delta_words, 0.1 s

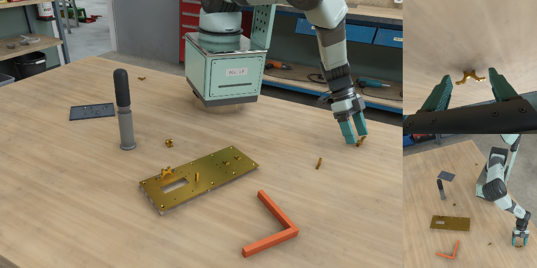R 505 477 783, 38 82 -43, 75 0 66, 70. Camera 506, 2 53 85, 100 -4 0

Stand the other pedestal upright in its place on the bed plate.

R down 6 tipaway 0
